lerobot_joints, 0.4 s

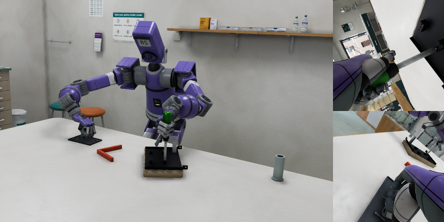R joints 102 48 -72 76 113 -70 -69, 566 -186 768, 1 6 -100, 4 100 6, 0, tips 18 40 106, 19 52 107, 6 44 68, -10 41 60. L joints 101 36 -51 65 15 -43 -34, 807 357 923, 60 73 -33, -75 65 9, 0, tips 65 -95 79, 21 -30 72, 5 -28 60, -11 -25 55. Torso joints 291. Base. Camera 2004 725 1324, -92 -31 -23, -33 94 4
{"right_j1.pos": 102.3, "right_j2.pos": 47.6, "right_j3.pos": -71.8, "right_j4.pos": 75.8, "right_j5.pos": 112.6, "right_j6.pos": -69.8, "right_j7.pos": -69.3, "right_grip.pos": 0, "right_thumb_x.pos": 18.0, "right_thumb_y.pos": 39.5, "right_thumb_z.pos": 105.6, "right_index_x.pos": 19.4, "right_index_y.pos": 52.4, "right_index_z.pos": 107.3, "right_middle_x.pos": 6.3, "right_middle_y.pos": 44.1, "right_middle_z.pos": 67.9, "right_ring_x.pos": -10.0, "right_ring_y.pos": 41.5, "right_ring_z.pos": 60.4, "left_j1.pos": 100.6, "left_j2.pos": 35.7, "left_j3.pos": -51.2, "left_j4.pos": 65.1, "left_j5.pos": 15.2, "left_j6.pos": -43.3, "left_j7.pos": -34.2, "left_grip.pos": 0, "left_thumb_x.pos": 65.2, "left_thumb_y.pos": -95.5, "left_thumb_z.pos": 78.9, "left_index_x.pos": 21.0, "left_index_y.pos": -30.4, "left_index_z.pos": 71.8, "left_middle_x.pos": 4.7, "left_middle_y.pos": -27.9, "left_middle_z.pos": 60.3, "left_ring_x.pos": -10.6, "left_ring_y.pos": -25.2, "left_ring_z.pos": 55.1, "t1.pos": 290.8, "forward.pos": 0.0, "left.pos": 0.0, "turn_left.pos": 0.0}

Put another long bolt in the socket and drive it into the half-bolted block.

{"right_j1.pos": 104.4, "right_j2.pos": 47.6, "right_j3.pos": -71.4, "right_j4.pos": 77.4, "right_j5.pos": 111.7, "right_j6.pos": -71.5, "right_j7.pos": -67.5, "right_grip.pos": 0, "right_thumb_x.pos": 18.1, "right_thumb_y.pos": 40.9, "right_thumb_z.pos": 104.7, "right_index_x.pos": 19.6, "right_index_y.pos": 50.9, "right_index_z.pos": 106.5, "right_middle_x.pos": 6.2, "right_middle_y.pos": 44.2, "right_middle_z.pos": 67.6, "right_ring_x.pos": -10.0, "right_ring_y.pos": 41.3, "right_ring_z.pos": 59.7, "left_j1.pos": 102.5, "left_j2.pos": 35.8, "left_j3.pos": -51.0, "left_j4.pos": 65.6, "left_j5.pos": 17.4, "left_j6.pos": -45.1, "left_j7.pos": -35.8, "left_grip.pos": 0, "left_thumb_x.pos": 64.7, "left_thumb_y.pos": -95.5, "left_thumb_z.pos": 79.8, "left_index_x.pos": 21.7, "left_index_y.pos": -31.1, "left_index_z.pos": 66.1, "left_middle_x.pos": 5.1, "left_middle_y.pos": -31.6, "left_middle_z.pos": 58.7, "left_ring_x.pos": -11.4, "left_ring_y.pos": -28.9, "left_ring_z.pos": 50.5, "t1.pos": 290.9, "forward.pos": 0.0, "left.pos": -0.1, "turn_left.pos": 0.0}
